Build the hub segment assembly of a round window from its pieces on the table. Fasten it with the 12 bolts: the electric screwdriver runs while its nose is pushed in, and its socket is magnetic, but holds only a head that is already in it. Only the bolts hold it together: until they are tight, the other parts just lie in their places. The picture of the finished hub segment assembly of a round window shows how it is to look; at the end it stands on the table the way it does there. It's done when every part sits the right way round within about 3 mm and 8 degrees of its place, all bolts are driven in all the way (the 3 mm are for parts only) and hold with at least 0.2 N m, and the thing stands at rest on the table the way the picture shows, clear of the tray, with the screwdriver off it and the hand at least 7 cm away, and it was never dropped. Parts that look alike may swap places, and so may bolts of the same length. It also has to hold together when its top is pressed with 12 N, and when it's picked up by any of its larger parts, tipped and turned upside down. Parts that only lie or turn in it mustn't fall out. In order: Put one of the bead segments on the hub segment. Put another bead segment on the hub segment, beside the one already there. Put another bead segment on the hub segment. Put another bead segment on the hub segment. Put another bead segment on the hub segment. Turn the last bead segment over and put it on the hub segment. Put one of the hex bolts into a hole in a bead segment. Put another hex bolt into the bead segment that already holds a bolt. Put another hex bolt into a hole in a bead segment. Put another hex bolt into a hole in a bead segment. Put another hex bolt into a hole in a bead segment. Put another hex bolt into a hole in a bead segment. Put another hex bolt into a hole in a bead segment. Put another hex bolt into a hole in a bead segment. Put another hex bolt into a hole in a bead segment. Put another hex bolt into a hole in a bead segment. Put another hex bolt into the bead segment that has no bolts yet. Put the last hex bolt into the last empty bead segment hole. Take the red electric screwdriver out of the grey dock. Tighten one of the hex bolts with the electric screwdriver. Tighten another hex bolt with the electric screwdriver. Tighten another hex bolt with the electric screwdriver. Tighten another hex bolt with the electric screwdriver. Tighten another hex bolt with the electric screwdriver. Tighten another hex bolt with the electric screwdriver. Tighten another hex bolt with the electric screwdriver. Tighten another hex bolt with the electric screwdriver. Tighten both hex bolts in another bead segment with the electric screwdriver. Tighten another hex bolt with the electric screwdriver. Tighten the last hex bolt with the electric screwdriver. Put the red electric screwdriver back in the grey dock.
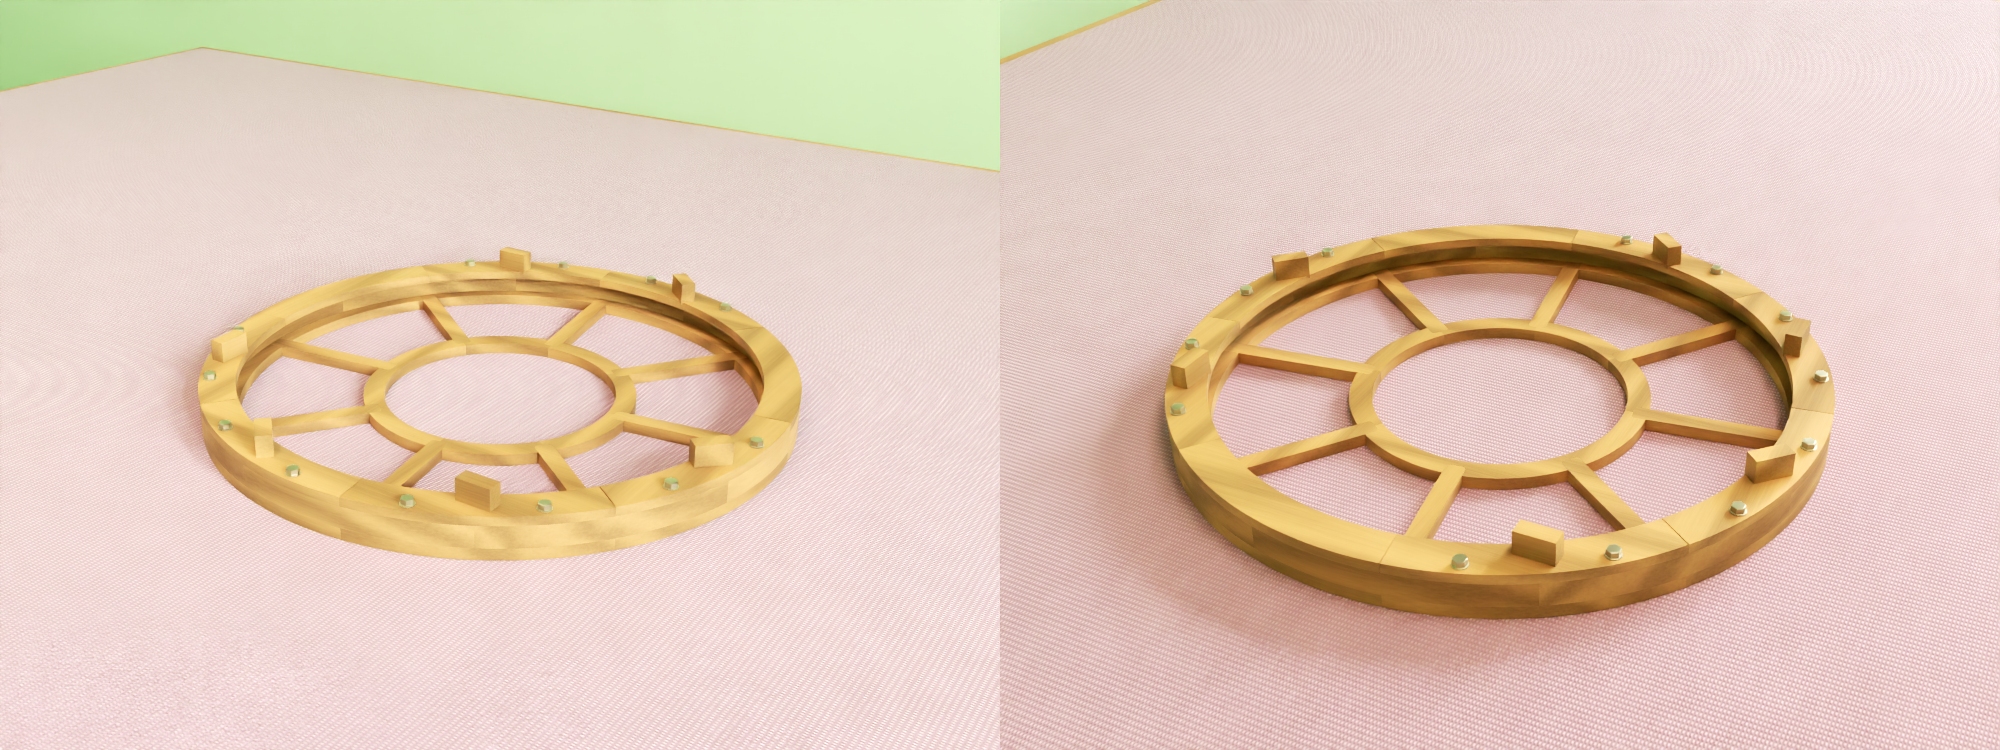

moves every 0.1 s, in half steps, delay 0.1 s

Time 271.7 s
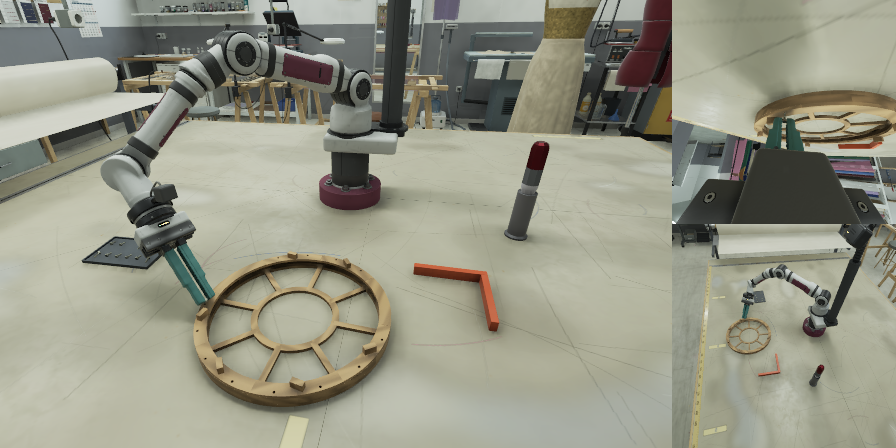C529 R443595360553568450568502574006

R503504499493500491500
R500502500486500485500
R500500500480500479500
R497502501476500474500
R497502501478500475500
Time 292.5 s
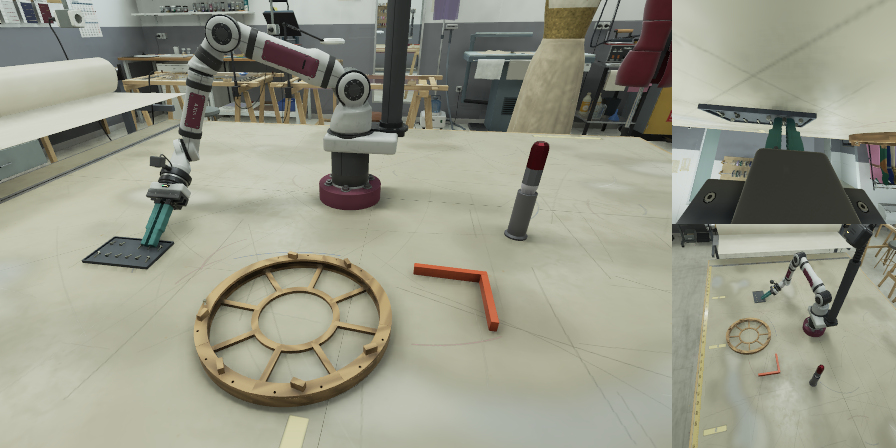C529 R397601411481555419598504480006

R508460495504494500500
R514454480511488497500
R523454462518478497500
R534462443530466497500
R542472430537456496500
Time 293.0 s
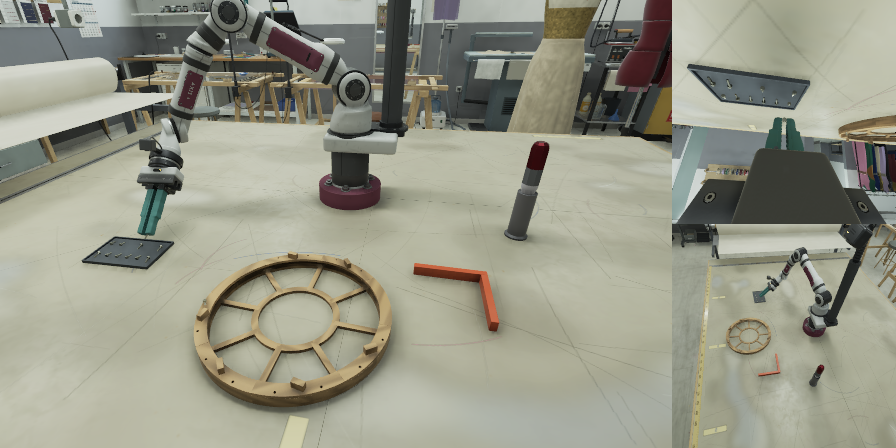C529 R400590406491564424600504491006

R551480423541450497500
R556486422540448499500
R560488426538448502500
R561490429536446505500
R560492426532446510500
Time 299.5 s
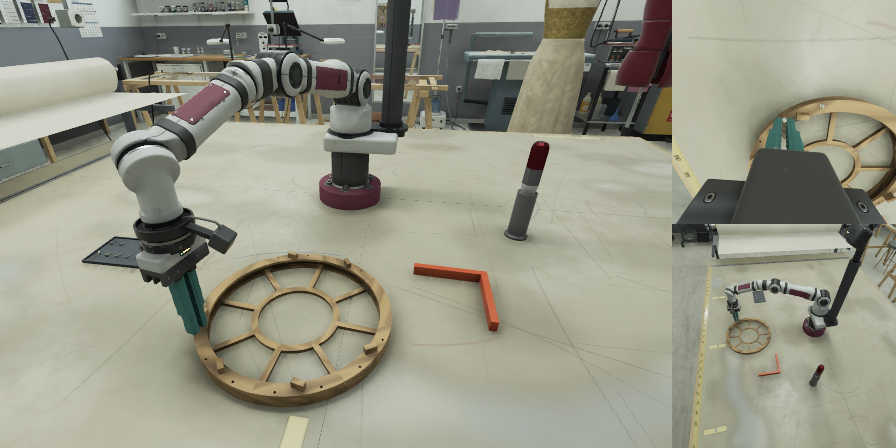C529 R444595346503600494535504594006

R503502499513498533500
R503500499513500533500
R504500498512500531500
R504502498511500525500
R501502498506500517500
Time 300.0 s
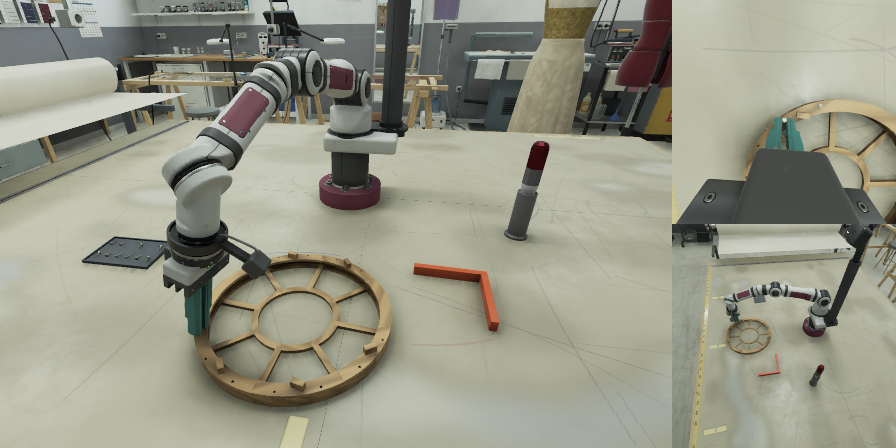C529 R445595345475597506534503594006

R500500500504500509500
R498500499
hold
hold
R500500500
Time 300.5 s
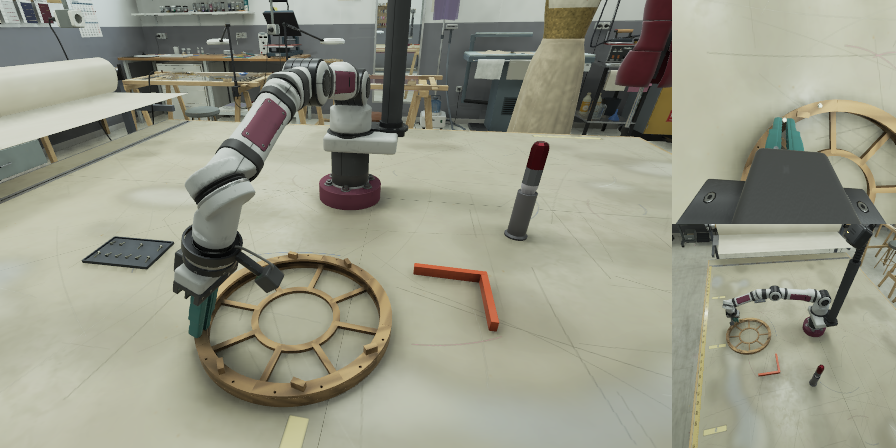C529 R445595345469595508534503594006

hold
hold
hold
hold
hold
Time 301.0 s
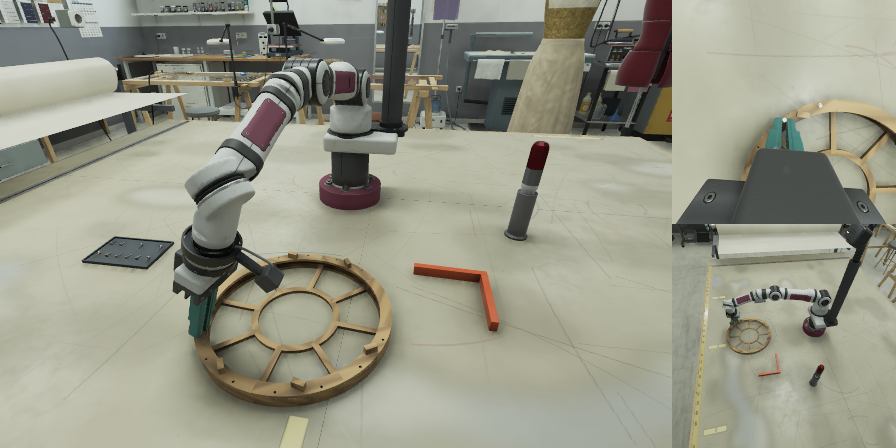C529 R445595345469595508534503594006

hold
hold
hold
hold
hold
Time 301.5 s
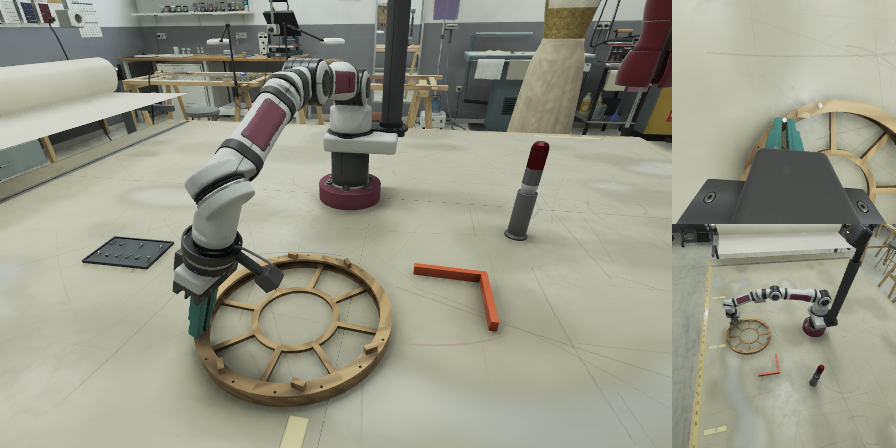C529 R445595345469595508534503594006

hold
hold
hold
hold
hold
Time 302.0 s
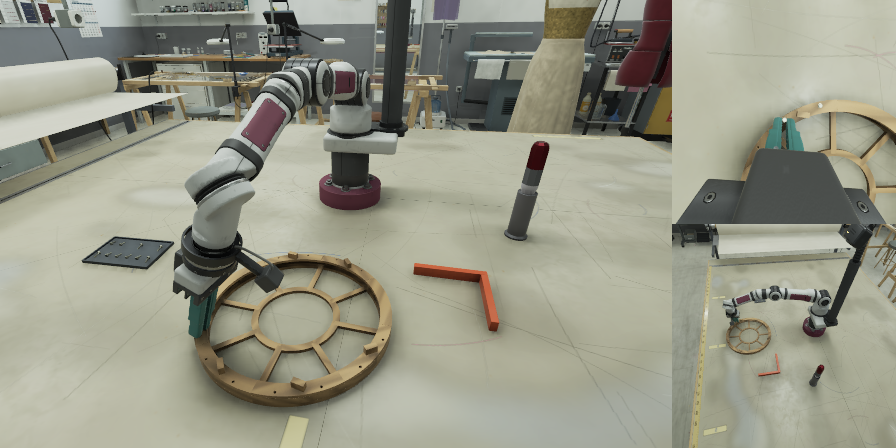C529 R445595345469595508534503594006

hold
hold
hold
hold
hold
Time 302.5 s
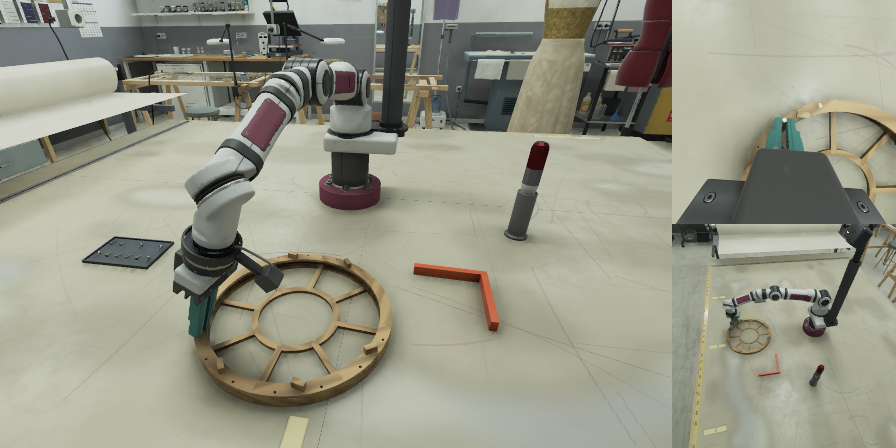C529 R445595345469595508534503594006

hold
hold
hold
hold
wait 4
R500500500500500500515
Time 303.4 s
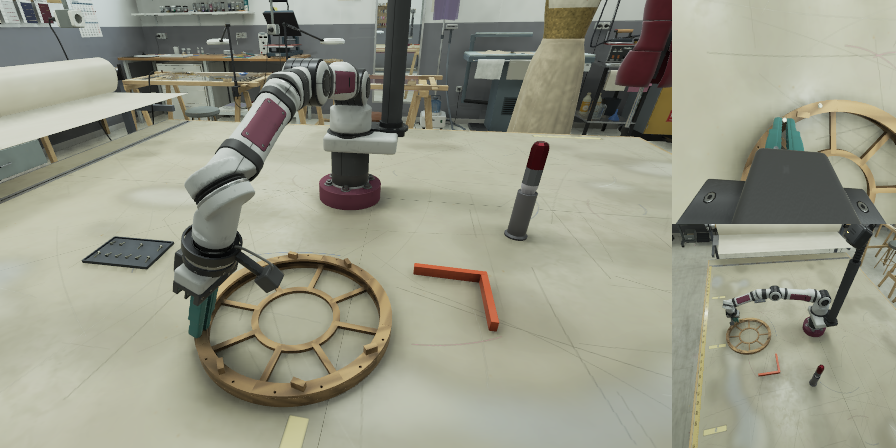C529 R445595345469595508534503594006

R500500500500500500507
hold
hold
hold
hold
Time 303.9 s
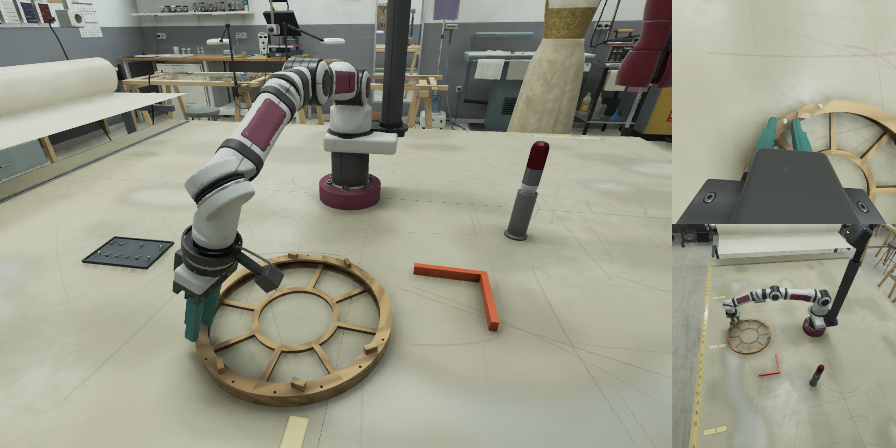C529 R445595345469595508534503594021

hold
hold
hold
hold
hold
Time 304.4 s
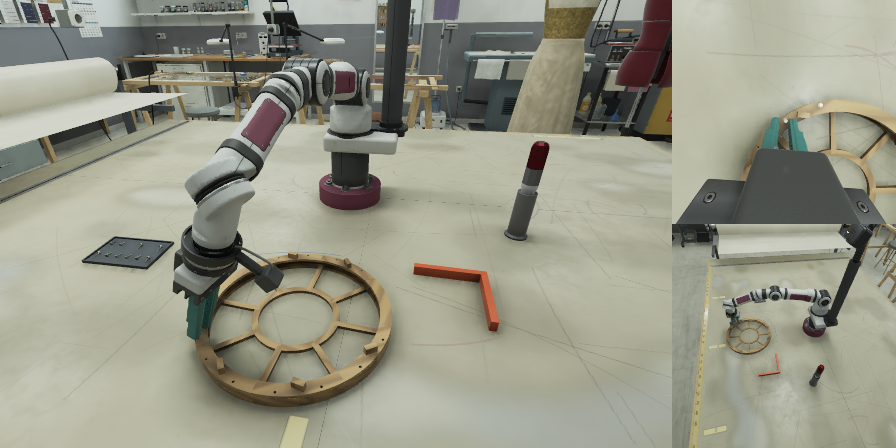C529 R445595345469595508534503594013

hold
hold
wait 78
R500498500
R502492501
R498484503500502500500
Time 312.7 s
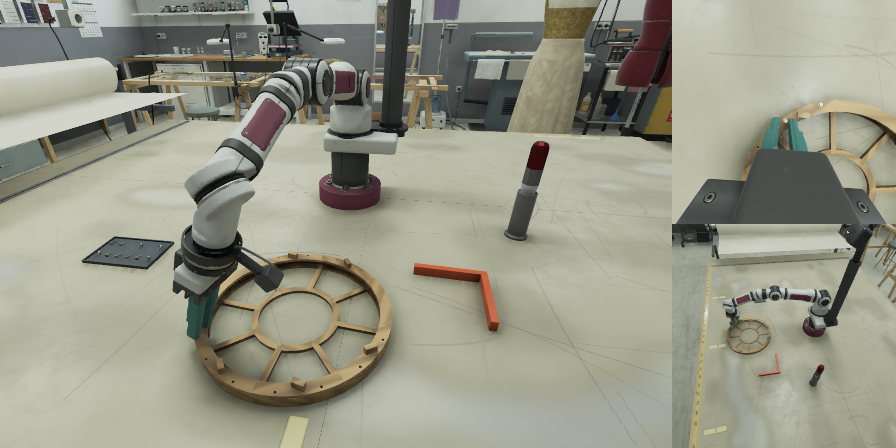C529 R445595345469595508534503594013

R487474513498508499500
R473468526496518500500
R457468542492530498500
R440470557490542497500
R430478570491550495500
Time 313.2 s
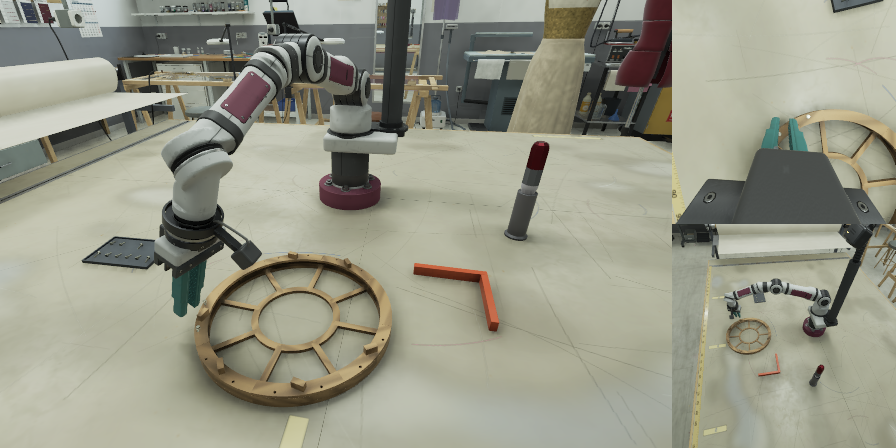C529 R438588352471595509548507588013

R423486575491554495500
R416490578490556497500
R412492580490558497500
R416494578490558497500
R420500576490558497500
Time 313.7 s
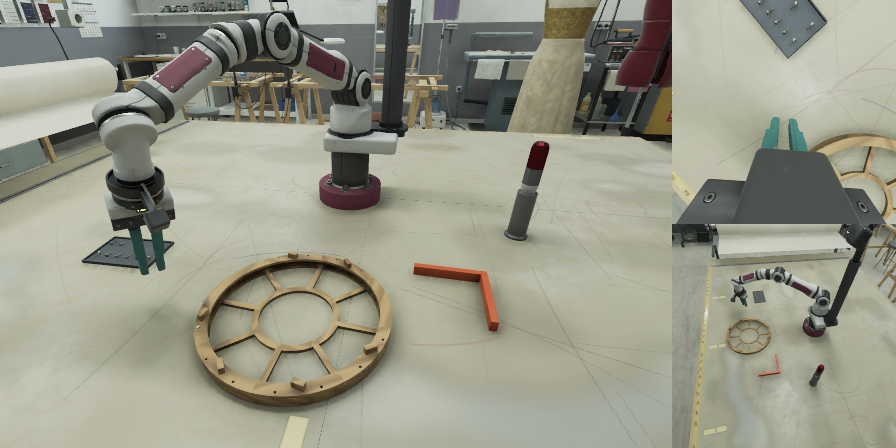C529 R416585374482598511586511549013

R421506574491558499500
R419512573491558499500
R419518570492556498500
R421522567492554498500
R434524556496546500500
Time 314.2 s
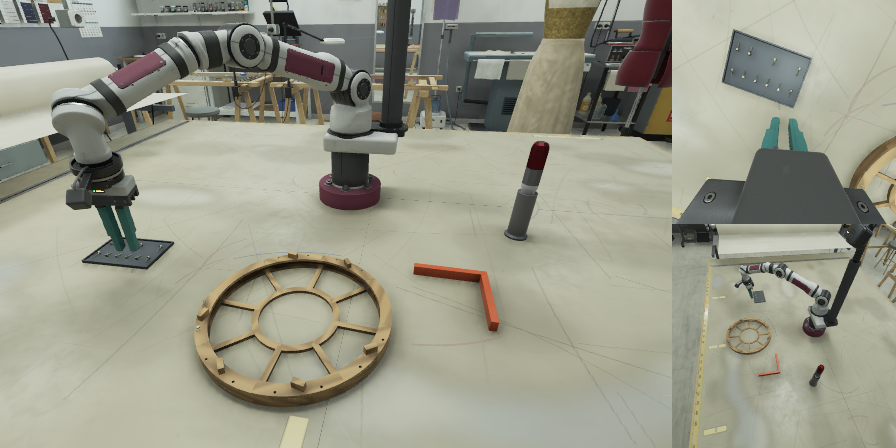C529 R396588393490599510600510500013

R449522542497534501500
R470520524497520501500
R485516514497512501500
hold
hold
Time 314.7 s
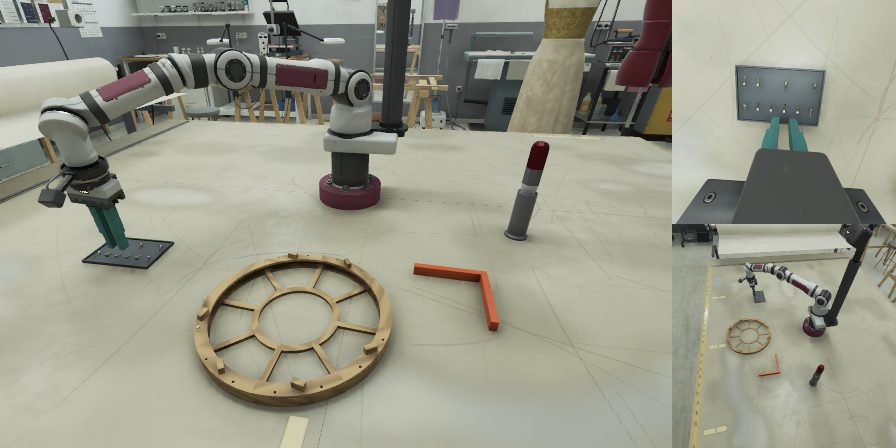C529 R389593399493599510598509482013

hold
hold
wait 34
R500504500
R499510502
R499516502500502500500
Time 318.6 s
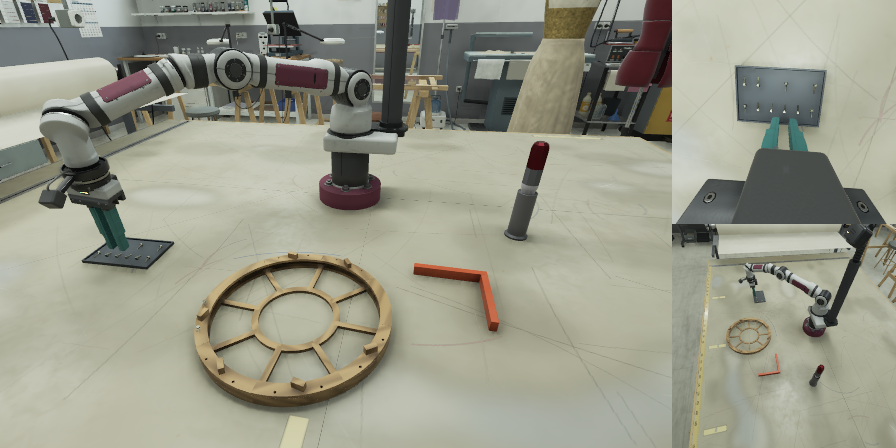C529 R389593399492599510598509482013

R500522504500504500500
R500526504500504500500
R500528504500504500500
R499524502
R500516500500502500500
